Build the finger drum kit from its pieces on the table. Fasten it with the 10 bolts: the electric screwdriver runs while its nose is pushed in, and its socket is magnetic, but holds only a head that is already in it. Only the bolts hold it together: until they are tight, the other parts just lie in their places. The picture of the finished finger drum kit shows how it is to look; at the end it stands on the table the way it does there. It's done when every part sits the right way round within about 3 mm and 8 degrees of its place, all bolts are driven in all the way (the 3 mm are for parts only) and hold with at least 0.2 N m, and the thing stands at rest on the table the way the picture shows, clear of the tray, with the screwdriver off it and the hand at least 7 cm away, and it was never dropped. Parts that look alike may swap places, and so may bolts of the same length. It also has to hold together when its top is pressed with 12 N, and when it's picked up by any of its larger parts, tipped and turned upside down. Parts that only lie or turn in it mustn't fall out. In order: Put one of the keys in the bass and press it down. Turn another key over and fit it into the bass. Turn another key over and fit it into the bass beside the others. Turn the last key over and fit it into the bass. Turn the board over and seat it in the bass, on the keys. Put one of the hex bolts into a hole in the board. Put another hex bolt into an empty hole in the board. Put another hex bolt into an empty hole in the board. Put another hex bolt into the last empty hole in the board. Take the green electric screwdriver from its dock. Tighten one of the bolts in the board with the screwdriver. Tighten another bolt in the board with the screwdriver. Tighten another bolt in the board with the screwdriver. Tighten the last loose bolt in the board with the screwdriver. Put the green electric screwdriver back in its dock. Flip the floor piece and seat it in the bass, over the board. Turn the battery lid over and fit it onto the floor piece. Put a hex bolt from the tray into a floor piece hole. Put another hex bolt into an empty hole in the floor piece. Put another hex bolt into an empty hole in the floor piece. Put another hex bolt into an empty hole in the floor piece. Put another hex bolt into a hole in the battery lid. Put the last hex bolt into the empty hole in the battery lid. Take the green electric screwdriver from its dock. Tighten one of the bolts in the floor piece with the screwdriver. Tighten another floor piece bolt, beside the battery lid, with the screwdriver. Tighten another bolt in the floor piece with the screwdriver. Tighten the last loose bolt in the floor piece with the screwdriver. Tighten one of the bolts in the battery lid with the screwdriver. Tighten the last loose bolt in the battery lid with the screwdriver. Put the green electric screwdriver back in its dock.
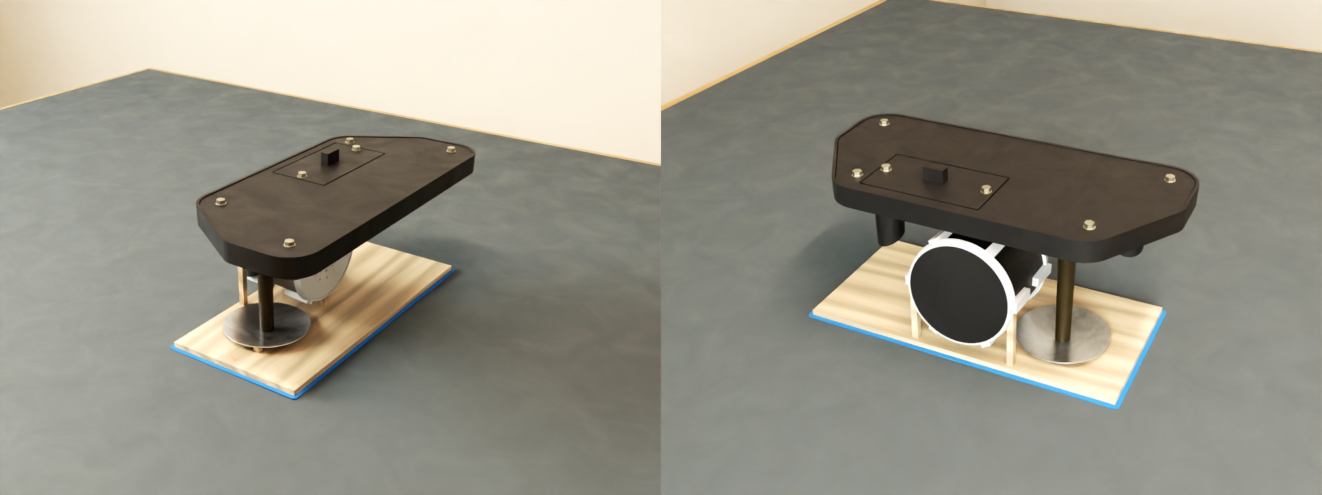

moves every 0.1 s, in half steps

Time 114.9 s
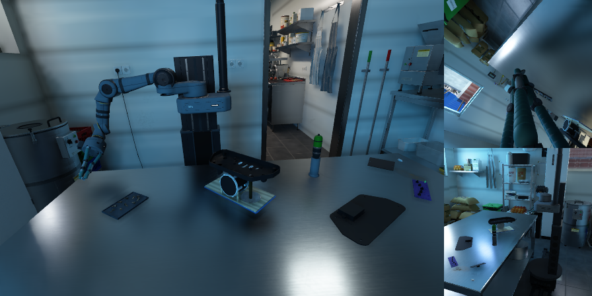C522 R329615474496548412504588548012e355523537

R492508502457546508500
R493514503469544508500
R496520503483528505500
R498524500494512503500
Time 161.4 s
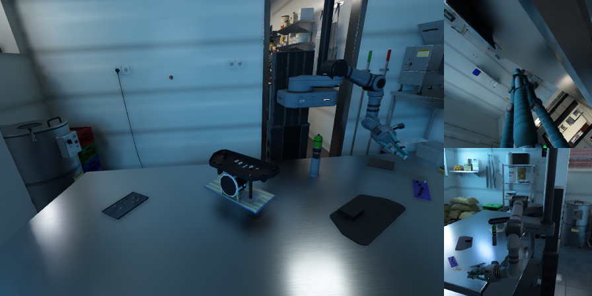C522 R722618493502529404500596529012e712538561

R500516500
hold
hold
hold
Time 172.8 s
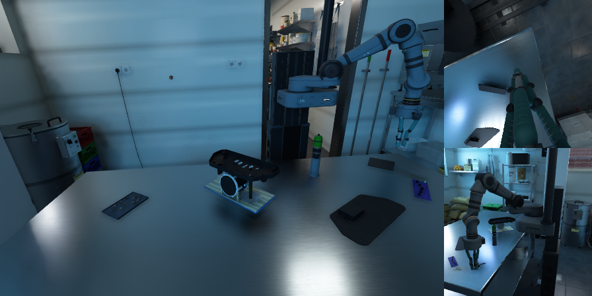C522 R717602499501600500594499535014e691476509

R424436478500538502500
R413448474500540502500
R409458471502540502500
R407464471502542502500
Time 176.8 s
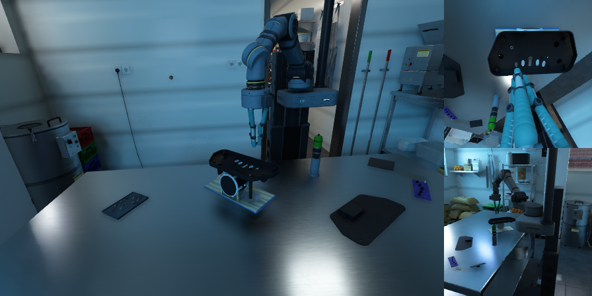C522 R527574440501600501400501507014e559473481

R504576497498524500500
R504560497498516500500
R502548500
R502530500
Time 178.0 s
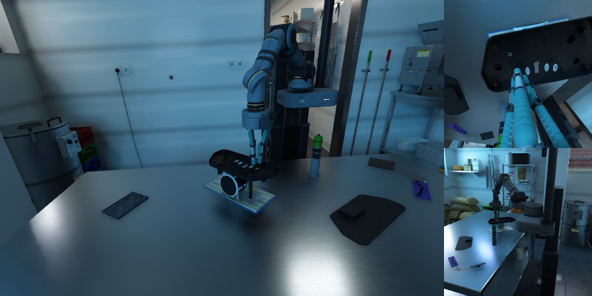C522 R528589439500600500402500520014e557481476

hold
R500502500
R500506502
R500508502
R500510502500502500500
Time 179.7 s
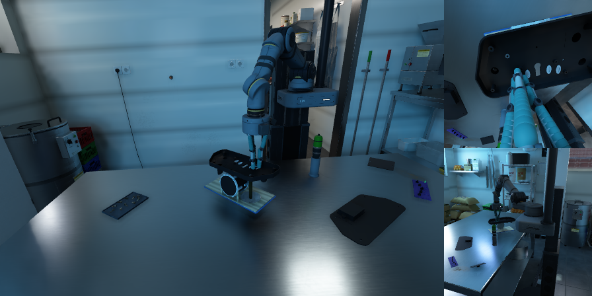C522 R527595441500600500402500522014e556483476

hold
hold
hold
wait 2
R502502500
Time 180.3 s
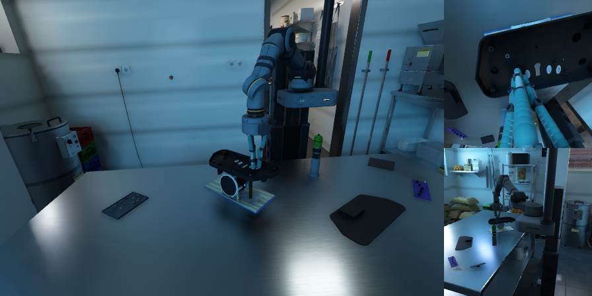C522 R527595441500600500402500522014e556483476

R502504498
R502508498
R500500500
R502500500
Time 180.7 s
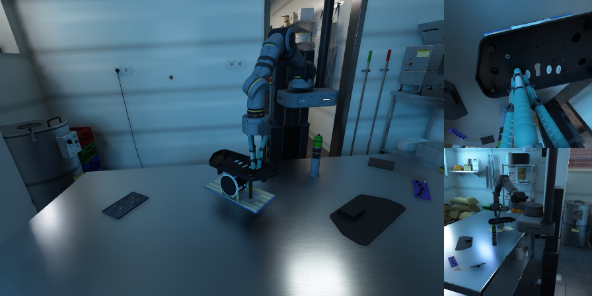C522 R528595441500600500402500522014e556483476

hold
hold
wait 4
R500500498
R499500496
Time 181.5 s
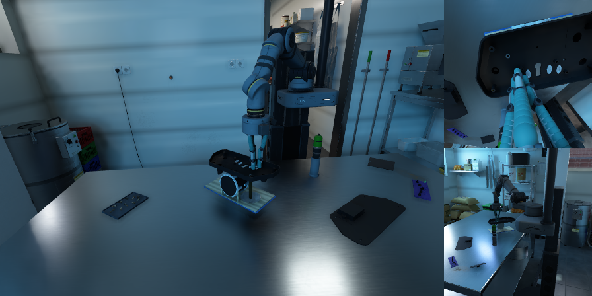C522 R528595440500600500402500522014e556483475

R500504498
R500506500
R500508500
R500508500
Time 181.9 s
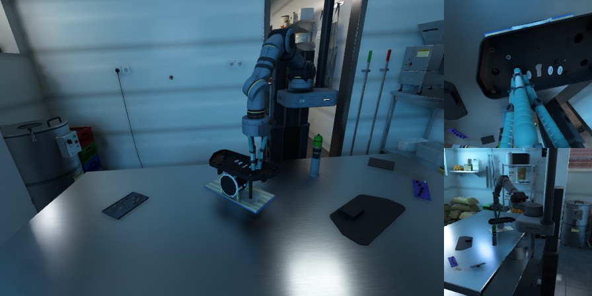C522 R528596440500600500402500522014e556484475

R500506500
R500506500
hold
R500500500
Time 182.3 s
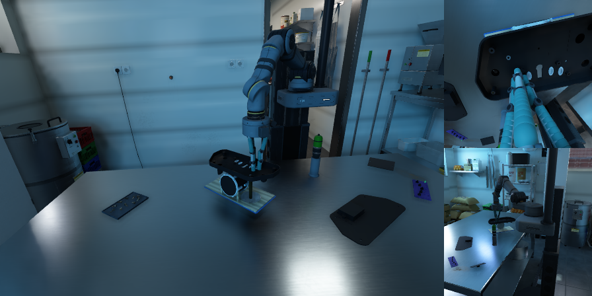C522 R528597440500600500402500522014e556485475

hold
hold
hold
hold
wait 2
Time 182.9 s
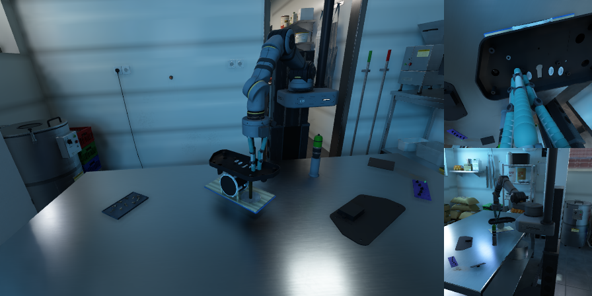C522 R528597440500600500402500522014e556485475

R500500500500500500514
R500500500500500500506
hold
R500500500
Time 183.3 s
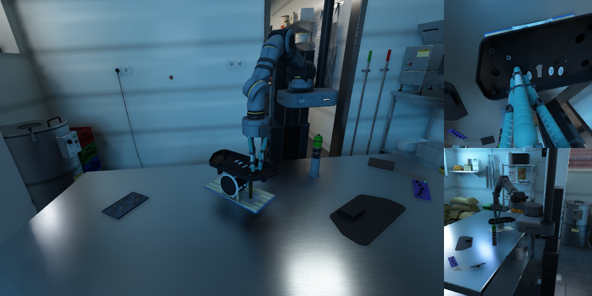C522 R528597440500600500402500522020e556485475

hold
R500498500
R500494500
R500488500
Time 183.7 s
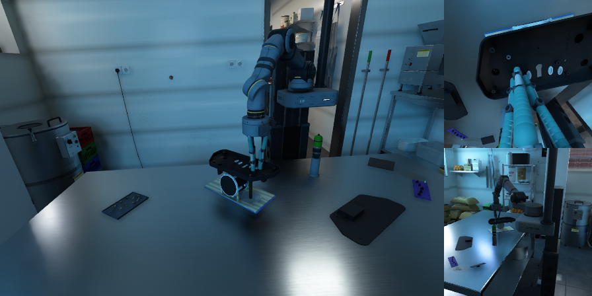C522 R528596440500600500402500522020e556484475

R500484500500500500506
R500484500
R500490500
hold
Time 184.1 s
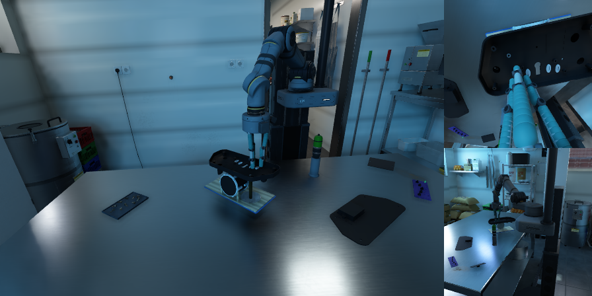C522 R528593440500600500402500522026e556482476

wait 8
R500498500
hold
hold
hold
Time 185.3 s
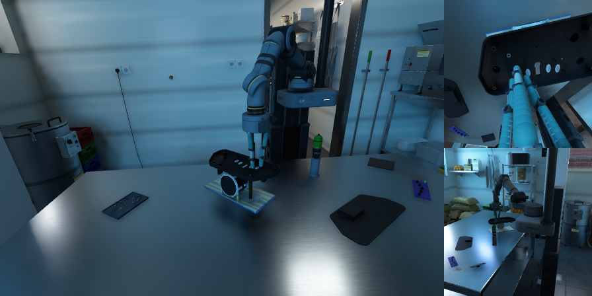C522 R528593440500600500402500522026e557482476

R500502502500494500482
R501502506500480500500
R502502508500470500500
R500502510500468500500
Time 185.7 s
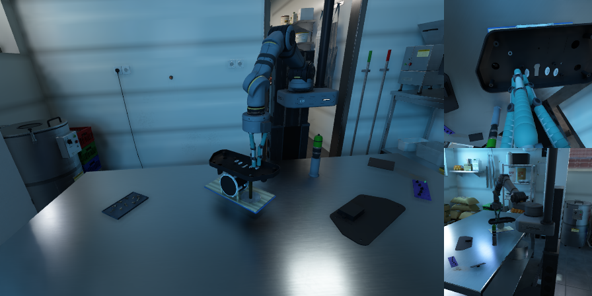C522 R528593441500600500400500506006e556482476

R502504510500468500500
R503504507500468500500
R503504507500468500500
R500502510500468500500
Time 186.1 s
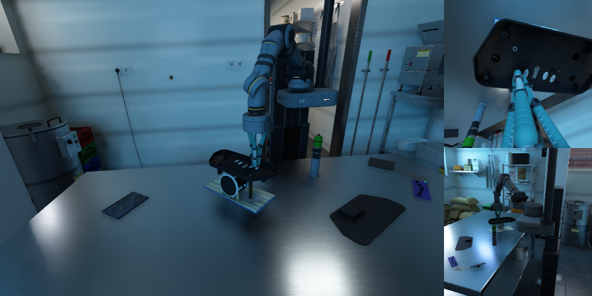C522 R528594443500600500402500481006e556481477

R500504508500474500500
R501506504500486500500
R502510502
R500510500
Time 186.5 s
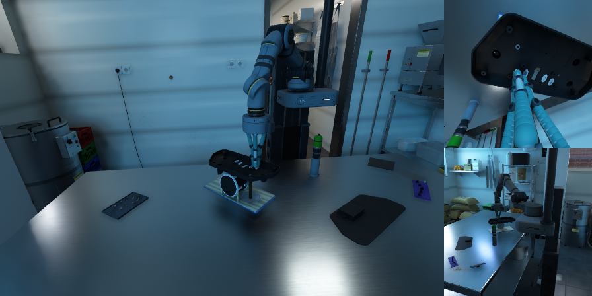C522 R528596444500600500404500472006e555481477

R500510498
R500510500
R500512500
R500500500
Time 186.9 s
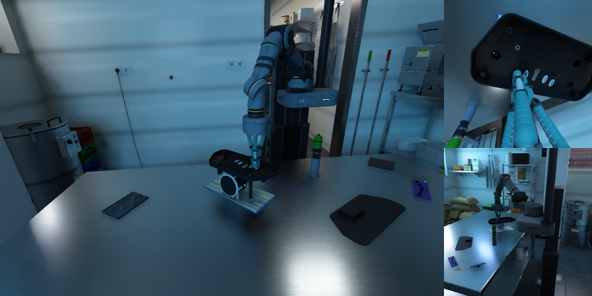C522 R528596444500600500404500472005e555481477

hold
hold
hold
hold
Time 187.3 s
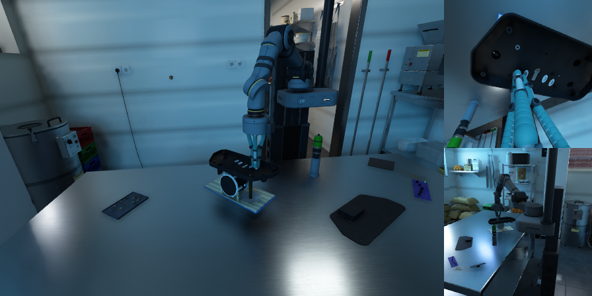C522 R528596444500600500404500472006e555481477

hold
hold
R500504500
R500510500
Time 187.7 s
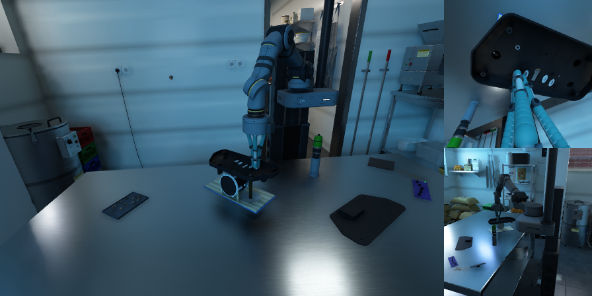C522 R528596444500600500404500472005e555481477

R500516500
R500520500
R500520500
R502520502
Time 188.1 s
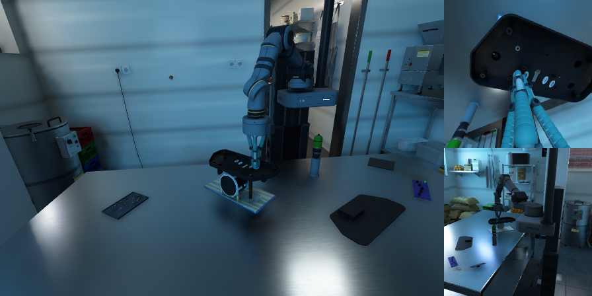C522 R528597444500600499404499472004e555482477

R502522502
R502524502
R502526502
hold
hold
R502526502
hold
hold
R502528502
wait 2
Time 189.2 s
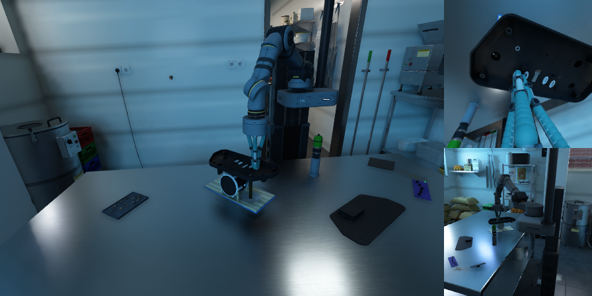C522 R528597444499600499404499473004e555482477

hold
hold
hold
hold
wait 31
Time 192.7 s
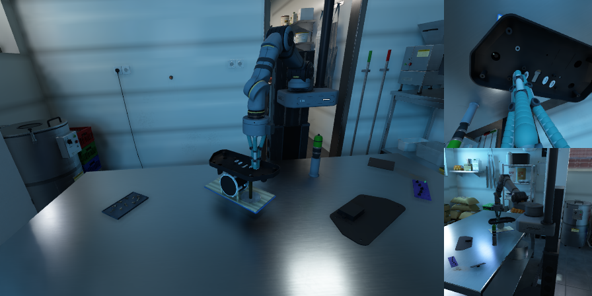C522 R528597444499600499404499473004e555482477

hold
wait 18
R502524502
R502502502
R502470502
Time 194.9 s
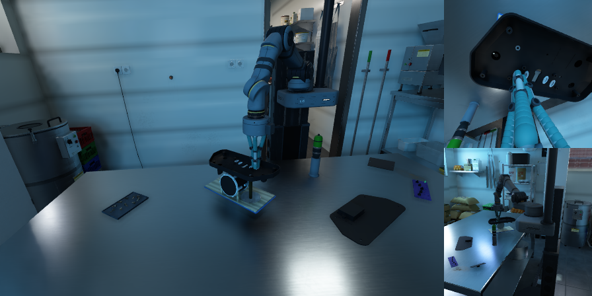C522 R528597444500600500404500473006e555482477

R506434499
R515414501500498500540
R540426498500498500540
R570448493500498500540
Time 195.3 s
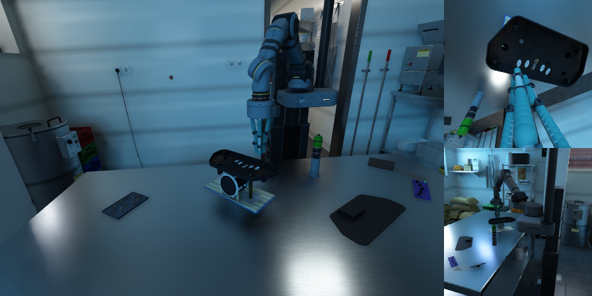C522 R534580444500600499404499471021e561471481

R592468490502498500540
R600484491502500500540
R602498490502500498540
R600508491502498498540
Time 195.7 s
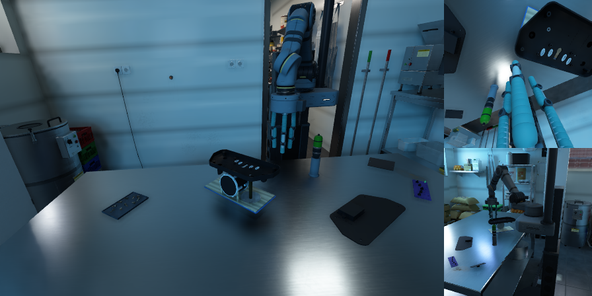C522 R556577442500600500404500471057e575464481

R600512489500498500538
R602514488500498500500
R602514492
R600514493500498498500
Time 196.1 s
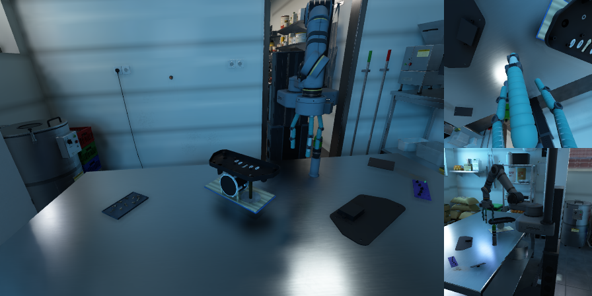C522 R578580439499600500405499469091e590463478

R600514493500496498500
R602516490
R602516490
R600514491500498500500
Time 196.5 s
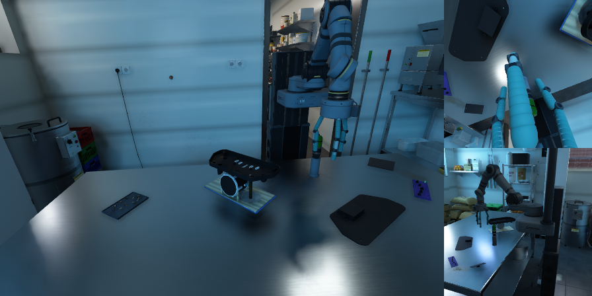C522 R601583437500600500405500468090e604463474

R598514493
R598514493500496500500
R600514491
R600514491500498498500
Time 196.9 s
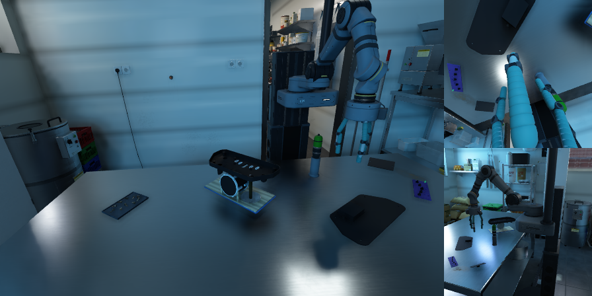C522 R622587436499600500406499466090e619466472

R600514491500498498500
R600514489
R600516491500498500500
R600514493500496500500
